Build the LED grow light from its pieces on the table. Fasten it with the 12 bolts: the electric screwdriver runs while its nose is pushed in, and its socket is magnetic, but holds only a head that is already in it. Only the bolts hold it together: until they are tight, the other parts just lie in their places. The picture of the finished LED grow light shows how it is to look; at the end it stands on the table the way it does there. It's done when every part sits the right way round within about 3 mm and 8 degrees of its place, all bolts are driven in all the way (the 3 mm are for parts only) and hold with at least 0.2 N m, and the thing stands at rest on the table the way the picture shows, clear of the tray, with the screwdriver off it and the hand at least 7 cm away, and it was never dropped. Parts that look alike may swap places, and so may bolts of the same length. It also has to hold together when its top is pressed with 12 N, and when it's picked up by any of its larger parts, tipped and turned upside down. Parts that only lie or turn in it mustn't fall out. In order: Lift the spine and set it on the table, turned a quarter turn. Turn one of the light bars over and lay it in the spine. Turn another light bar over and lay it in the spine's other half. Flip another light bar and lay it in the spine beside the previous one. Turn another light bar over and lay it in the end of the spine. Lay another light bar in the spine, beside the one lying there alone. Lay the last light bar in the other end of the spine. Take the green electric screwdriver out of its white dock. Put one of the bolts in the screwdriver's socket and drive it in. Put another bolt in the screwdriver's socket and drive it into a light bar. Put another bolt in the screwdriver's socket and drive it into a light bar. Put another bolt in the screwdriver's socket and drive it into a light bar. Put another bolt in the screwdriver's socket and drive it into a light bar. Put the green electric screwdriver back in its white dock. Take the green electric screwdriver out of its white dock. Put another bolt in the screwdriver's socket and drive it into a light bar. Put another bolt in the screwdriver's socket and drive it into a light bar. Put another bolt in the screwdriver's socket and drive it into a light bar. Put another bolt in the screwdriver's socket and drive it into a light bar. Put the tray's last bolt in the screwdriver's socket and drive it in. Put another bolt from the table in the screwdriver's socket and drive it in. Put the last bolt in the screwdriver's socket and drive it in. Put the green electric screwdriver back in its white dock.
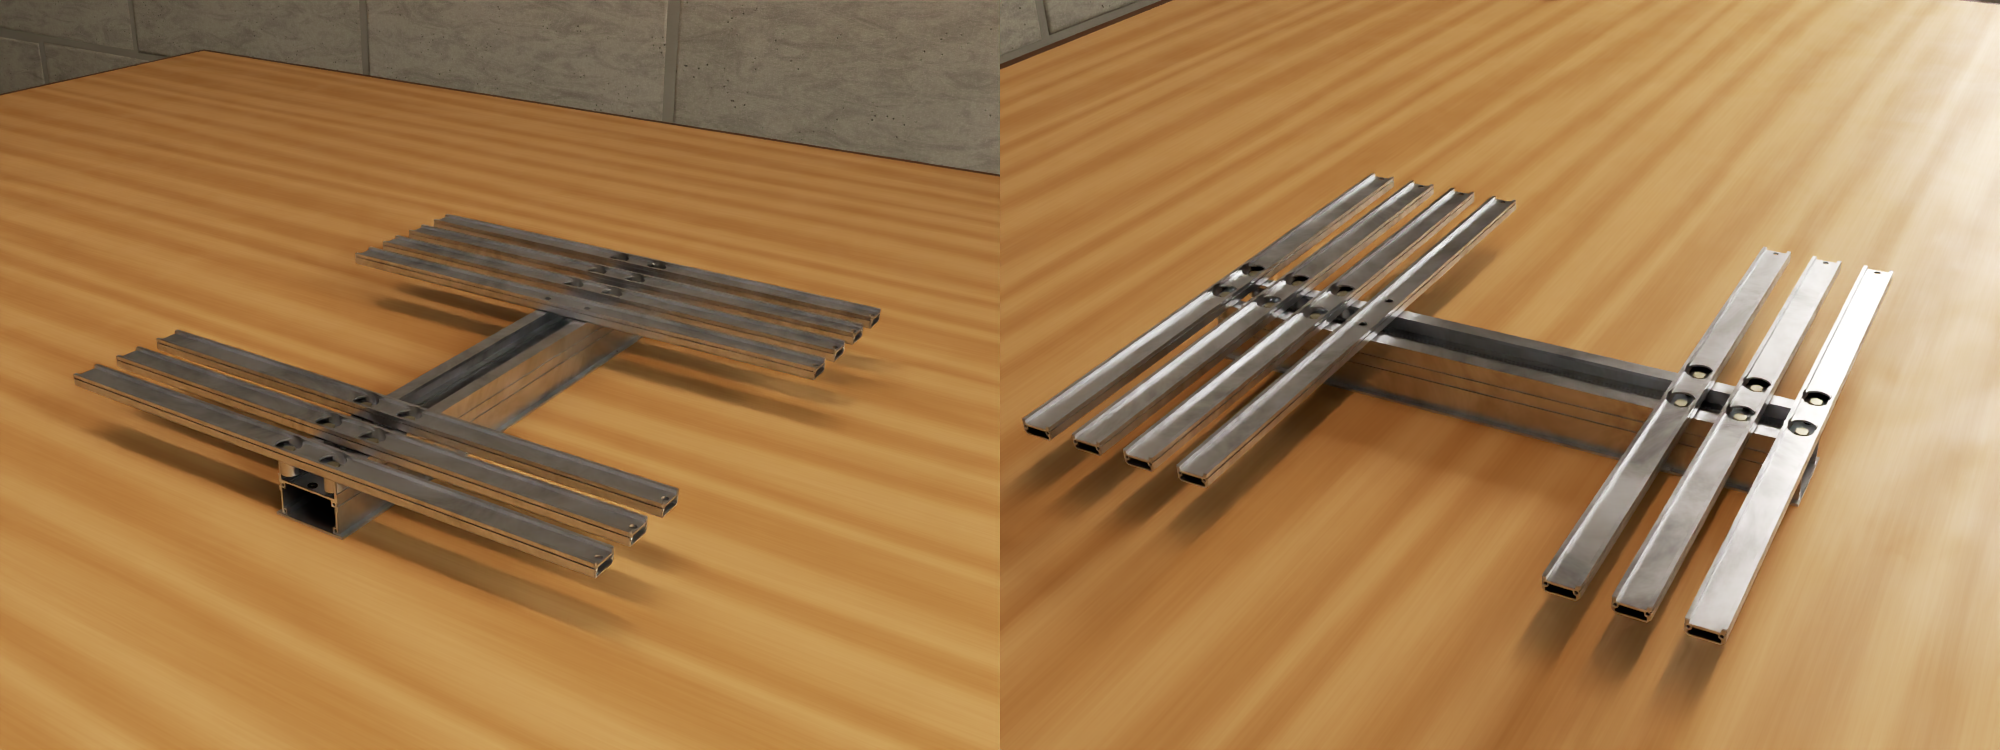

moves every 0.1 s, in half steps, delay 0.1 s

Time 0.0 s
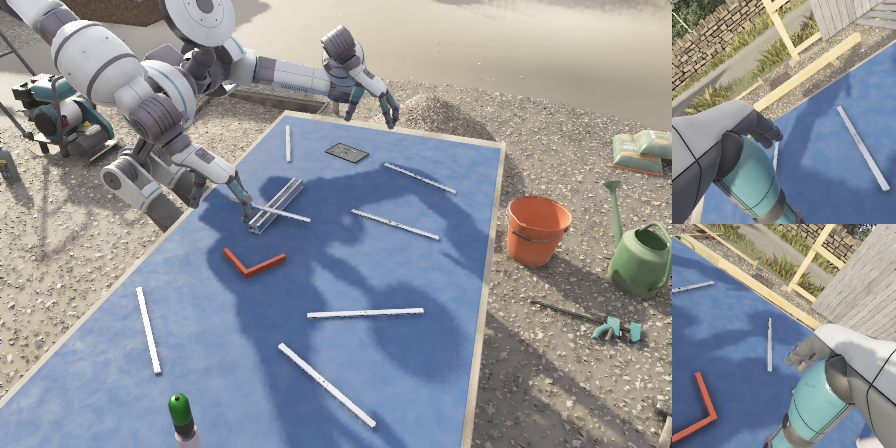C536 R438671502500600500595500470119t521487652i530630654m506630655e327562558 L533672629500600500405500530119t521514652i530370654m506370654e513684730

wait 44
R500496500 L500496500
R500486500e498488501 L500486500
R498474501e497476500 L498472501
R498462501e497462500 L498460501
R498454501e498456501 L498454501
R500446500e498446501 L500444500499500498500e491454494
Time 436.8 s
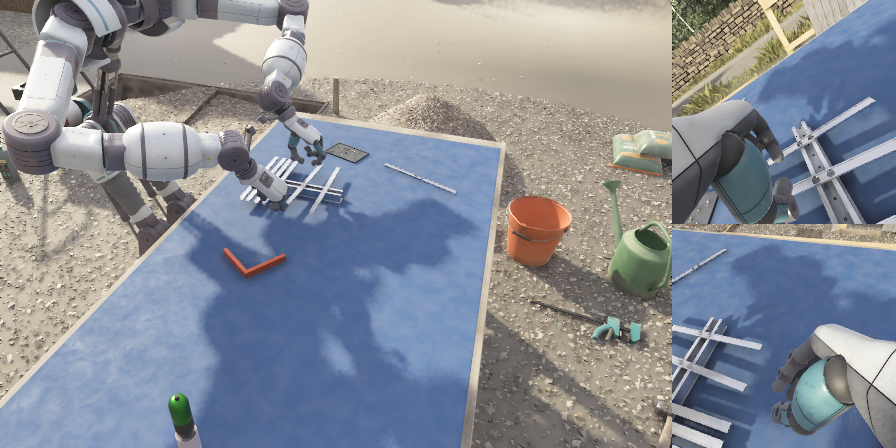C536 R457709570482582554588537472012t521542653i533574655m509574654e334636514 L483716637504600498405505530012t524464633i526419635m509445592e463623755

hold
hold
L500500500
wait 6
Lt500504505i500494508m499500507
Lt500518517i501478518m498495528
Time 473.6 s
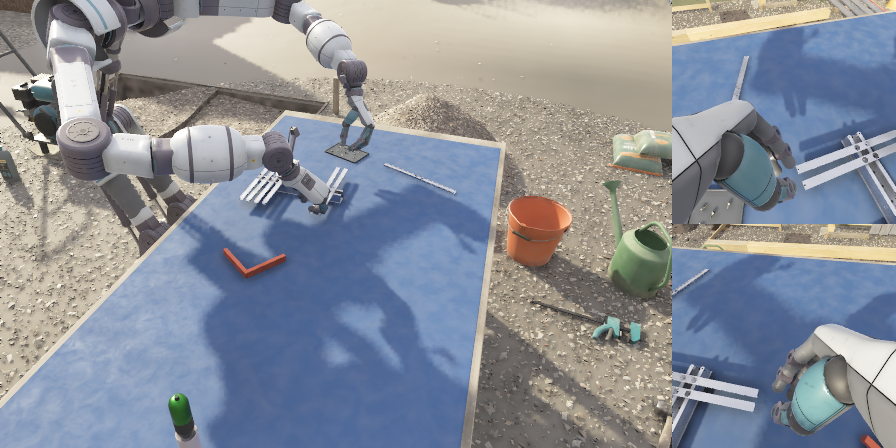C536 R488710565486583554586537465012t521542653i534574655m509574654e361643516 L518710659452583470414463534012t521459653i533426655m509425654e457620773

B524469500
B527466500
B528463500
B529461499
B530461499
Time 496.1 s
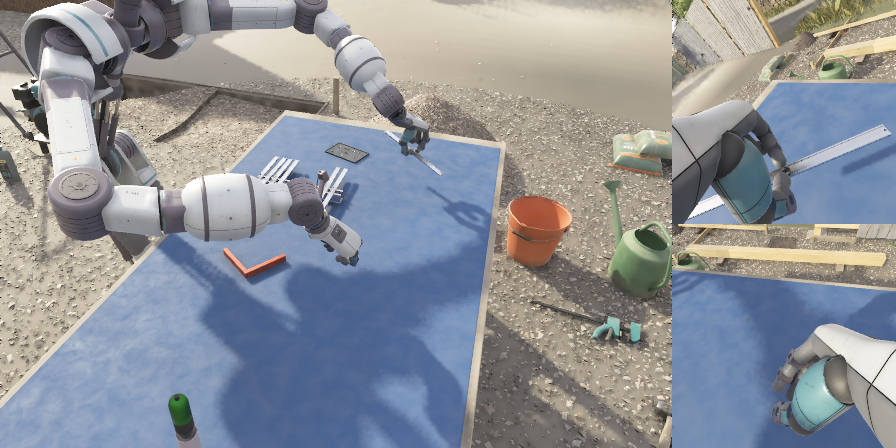C536 R508711512486583554586537465012t521542653i534574655m509574654e380643463 L571709650503600502417504445002t524458633i527429635m508444578e480608716

L428420490498552504500
L426422492498554504500
L428422492498552504500e448458585
L428422492498552504500
L428422492498552504500
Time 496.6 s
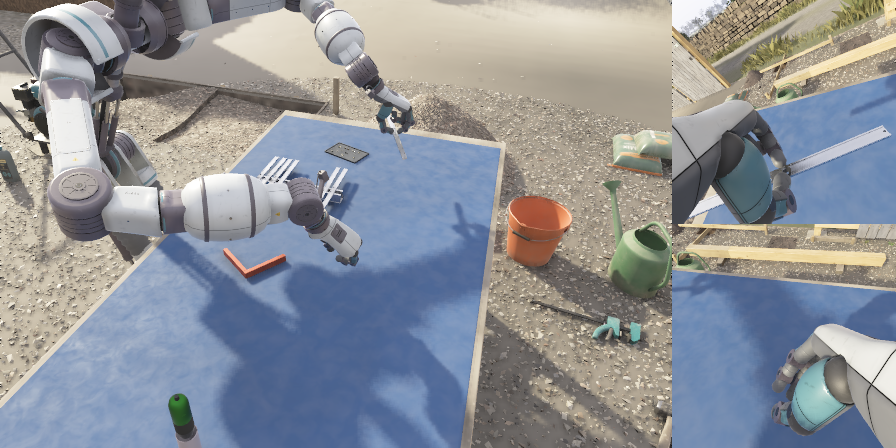C536 R507711512486583554586537465012t521542653i534574655m509574654e380644463 L553689648502600501401502487002t524458633i527429635m508444578e468597738

L428418492498552504500e442472570
L428420492498552504500
L430420492498552504500
L428430494500552504500e447484553
L438430494498548504500
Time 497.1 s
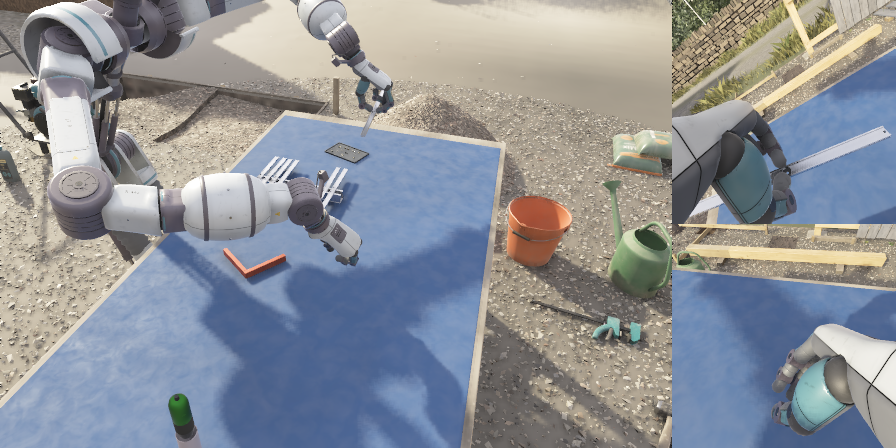C536 R508711512486583554586537466012t521542653i534574655m509574654e380643463 L533667646502600501407501536002t524458633i527429635m508444578e454592754

L448438493498540504500
L460456495498530504500
L474470497498520502500
L488484496
L496496498500504502500
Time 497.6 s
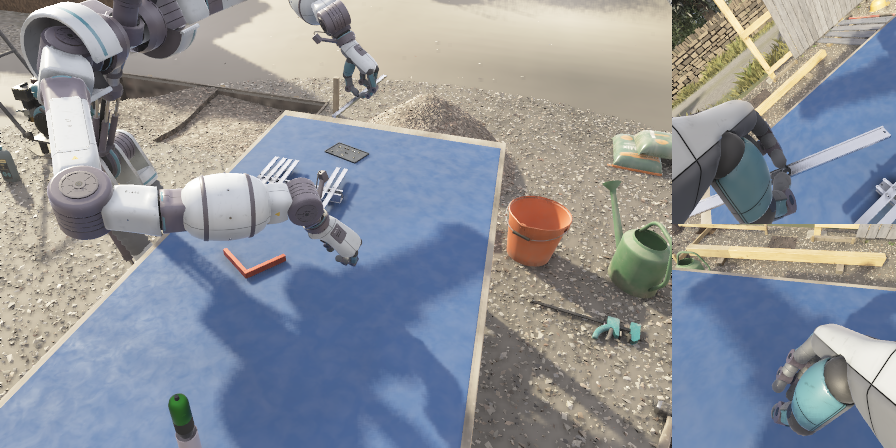C536 R508711512486583554586537465012t521542653i534574655m509574654e380643463 L525659645501600500415501553002t524458633i527429635m508444578e447590760

hold
hold
hold
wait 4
B498502500
B495507500
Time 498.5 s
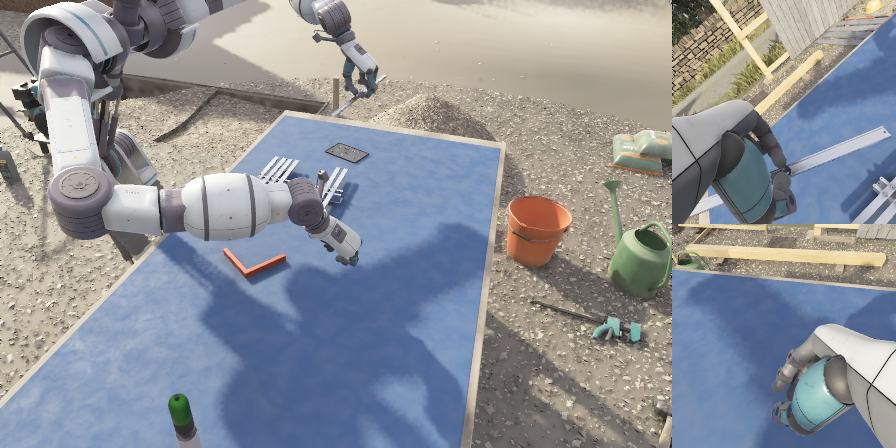C536 R508711512486583554586537465012t521542653i534574655m509574654e380643464 L525659645500600500415500553002t524458633i527429635m508444578e447590760

Lt502495498 B491513500
L498498506 B486519500
B482524500
B478528501
Li500504498 B476532501
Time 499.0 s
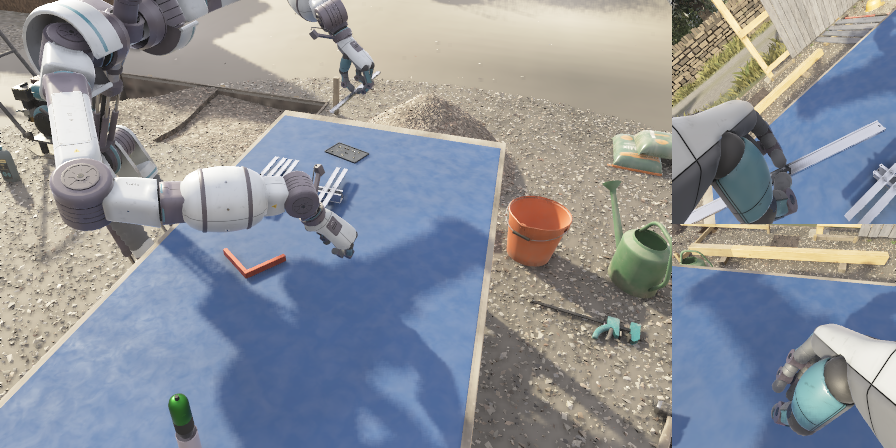C536 R503711526486583554586537466012t521542653i534574655m509574654e376643475 L520659659500600500415500553002t525459633i527429635m508444578e443590771

B473535500
B472538500
Lt500495497 B471539500
B471539501
B471538500
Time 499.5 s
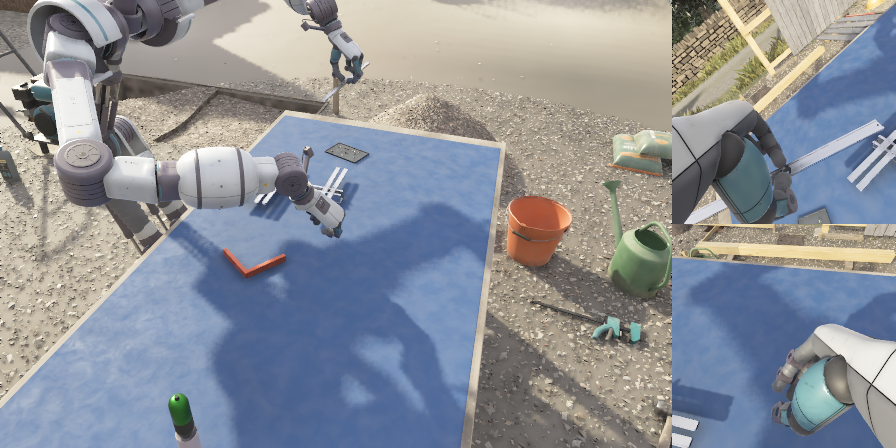C536 R496711546486583554586537466012t521542653i534574655m509574654e369643497 L513659679500600500415500553002t525459633i527429635m508444578e435590794

B473536500
Lt501495498 B475534500
B477530501
B480526501
B484521500
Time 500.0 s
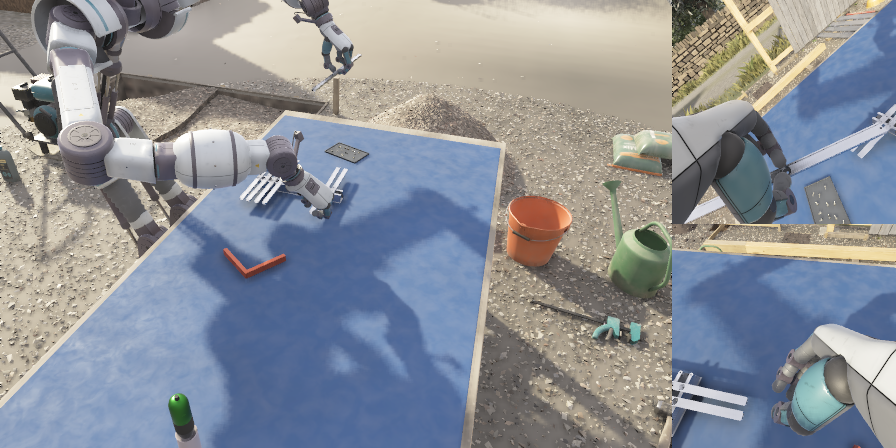C536 R489710566486583554586537466012t521542653i534574655m509574654e362643517 L506659699500600500415500553002t524459633i527429635m508444578e428590813

B488516500
B492510500
hold
hold
hold
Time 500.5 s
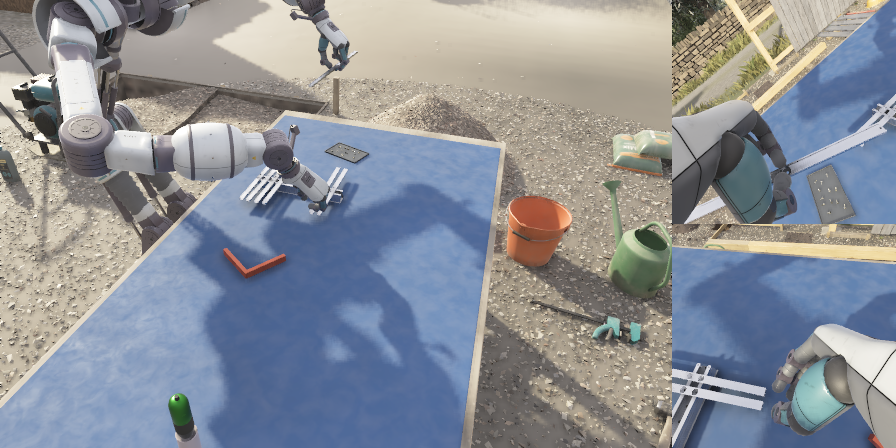C536 R487711571486583554586537466012t521542653i534574655m509574654e360643522 L504659704500600500415500553002t524459633i527429635m508444578e426590819

hold
hold
hold
hold
hold
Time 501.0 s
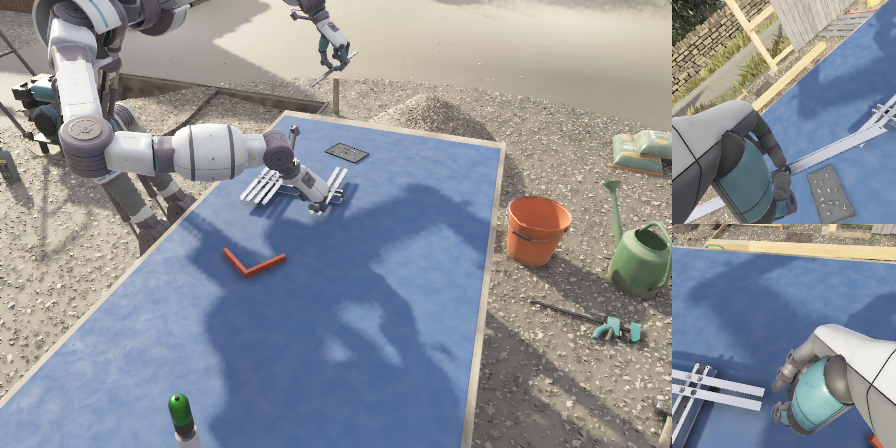C536 R487710571486583554586537466012t521542653i534574655m509574654e360643522 L504659705500600500415500553002t524459633i527429635m508444578e426590819

hold
hold
hold
hold
hold
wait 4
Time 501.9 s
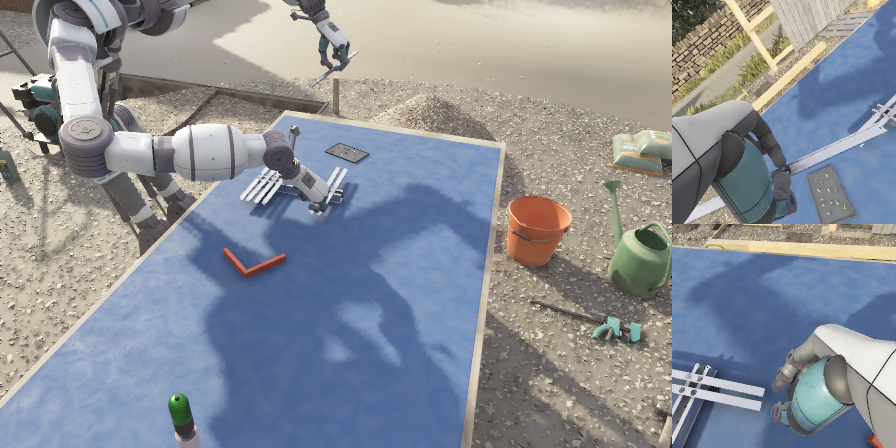C536 R487711571486583554586537466012t521542653i534574655m509574654e360643522 L504659704500600500415500553002t524459633i527429635m508444578e426590819

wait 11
Li501504499
R498500500 L500500498500502500500
R490500500 L498504494500506500500
R478500501500498500500 L496510486500514500500t501494498i501505498
R464498499 L491516476500524500500
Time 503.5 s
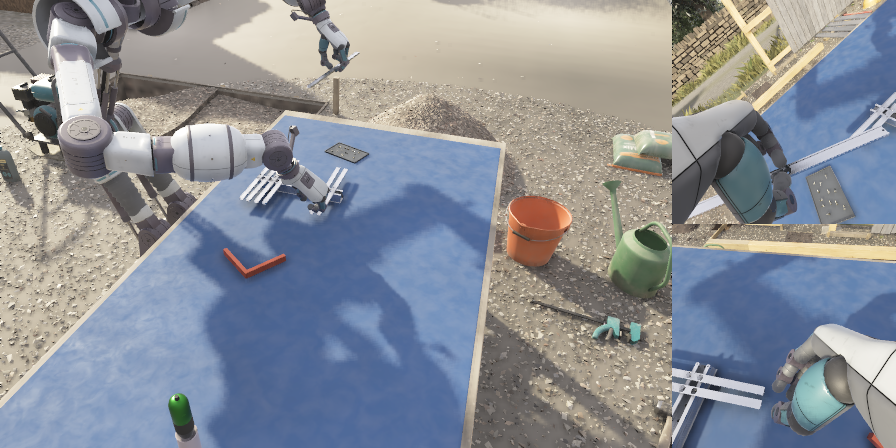C536 R484711571486583554587537466012t521542653i534574655m509574654e358643522 L503660703500600500419500559001t524458633i527429636m508444578e426590818

R448498499500496500500 L487522466500536500500
R428498500500496500500 L483530454500548500500
R416500500500494500500 L481536448500556500500e529504471
R412498498 L481538444498560500500
R418496498502494500500 L483536442498562500500
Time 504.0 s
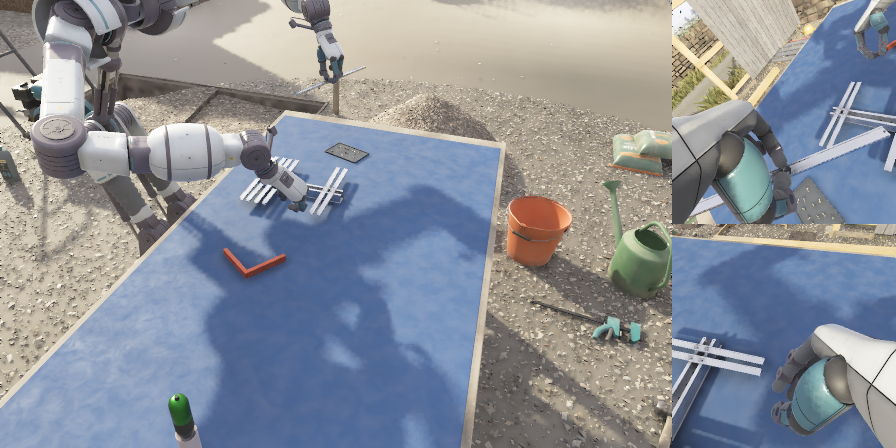C536 R468709571485583553588536469012t521542653i534574655m509574654e343638516 L500666692501600501448500585001t524458633i528429636m508444578e432591813

R424506500 L479548444500562502500
R446498499502496502500 L483540442498562502500i500506497e549522451
R466494497e474490487 L483538442498562502500
R478504501 L481542442500562500500
R498486498 L483528440498562498500
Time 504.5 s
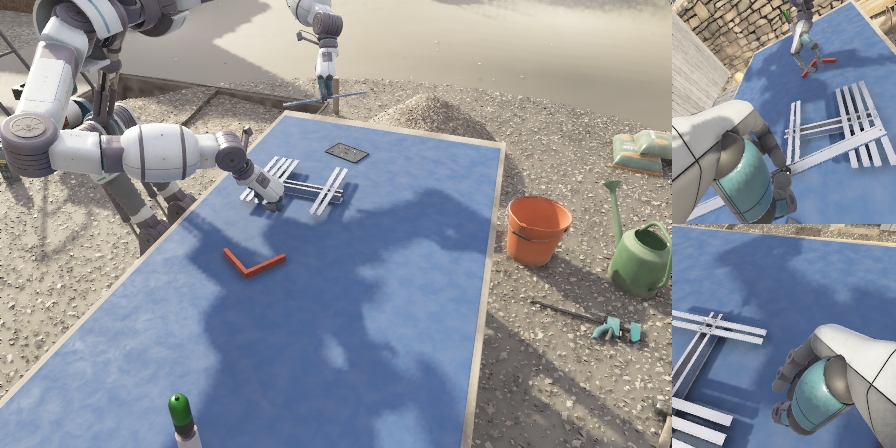C536 R455709571483583553589536471012t521542653i534574655m509574655e332635512 L494677676501600500506500600001t524458633i527429636m508444578e444597800

L477544445500562502500
L479544444500562502500
L481538442500562500500e548536417
L481542442500562500500
L479540442500562502500e544532403
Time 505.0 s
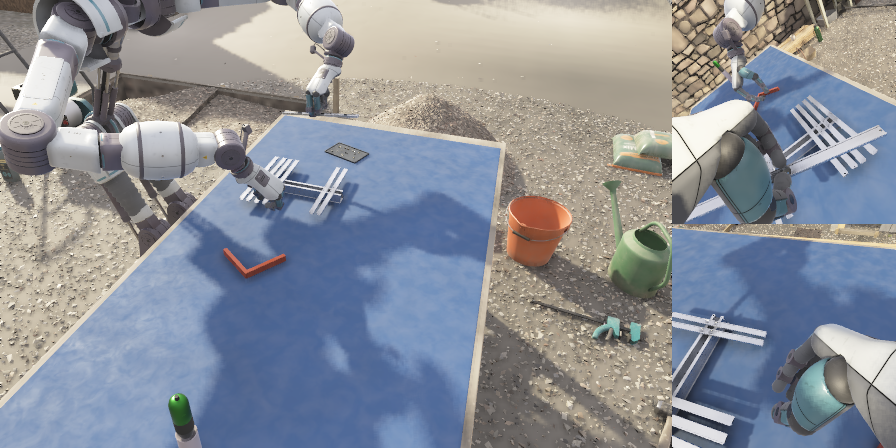C536 R454710571482583553588537471012t521542653i534574655m509574655e332636513 L489687663500600499552500585001t524458633i527429636m508444578e456608780

L479538440500562502500
L479538440500562500500
L479544442500560500500e532530391
L481540442500560500500
L481540442502562500500
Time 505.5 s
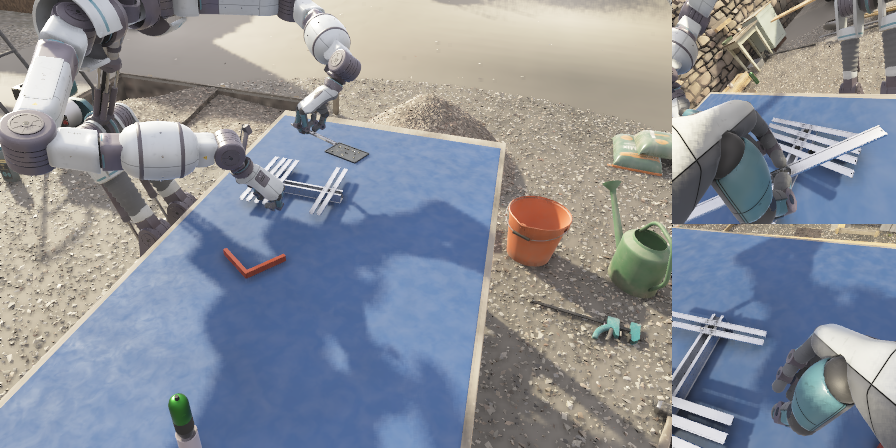C536 R454710571482583553588537471012t521542653i534574655m509574655e332635513 L483698647498600498591502541001t524458633i527429636m508444578e465615754

L479540442502562500500e515524380
L479540442502562500500
L481538442500560500500e505516384
L479544446500558500500
R500500500 L483542452502552500500
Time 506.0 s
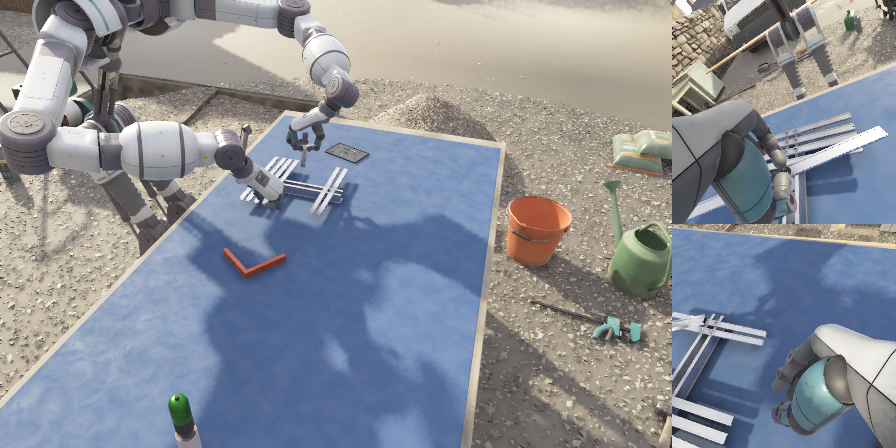C536 R454710571482583553588538471012t521542653i534574655m509574655e332636513 L478708634496600499600503494001t524458633i527429636m508444578e467622726

L487542460502542498500
L491542470502532498500e490516434
L494540484500520498500t500494497
L498532492
L500524500500502498500
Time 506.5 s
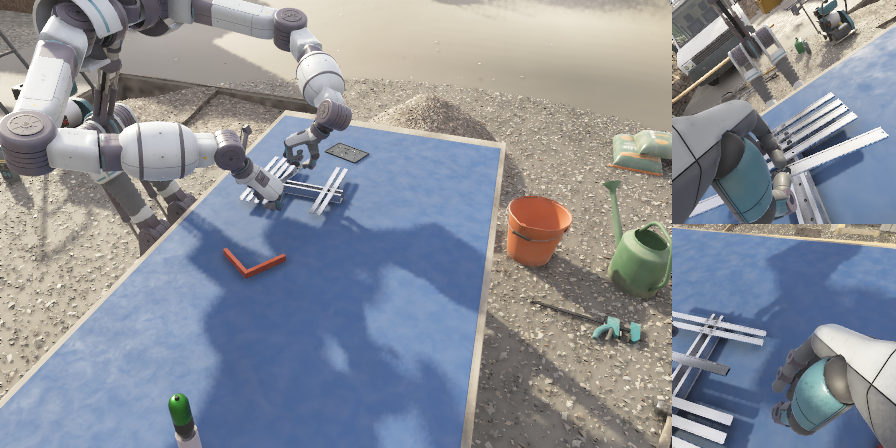C536 R454710571482583553588537471012t521542653i534574655m509574655e332636512 L476718628496600500595503470001t524458633i527429636m508444578e465627711

L500514500
hold
hold
hold
hold
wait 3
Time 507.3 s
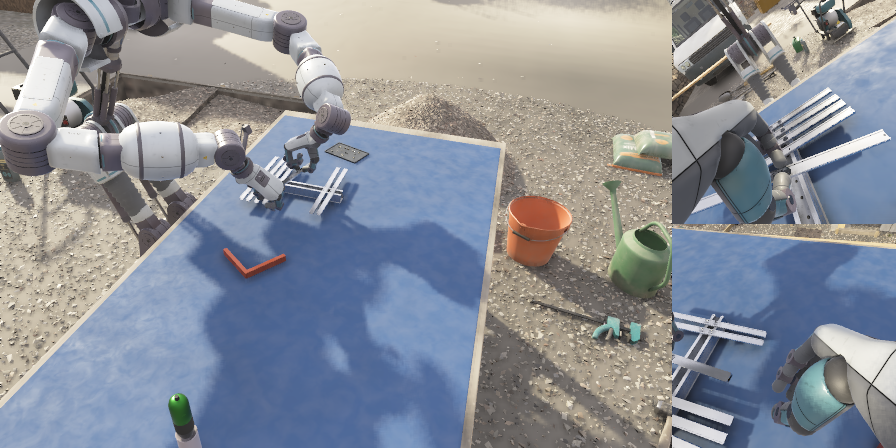C536 R454710571482583553588537471012t521542653i534574655m509574655e332636512 L476719628497600500595503469001t524458633i527429636m508444578e464628711

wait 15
Lt501495498
hold
hold
Lt501494497
hold
hold
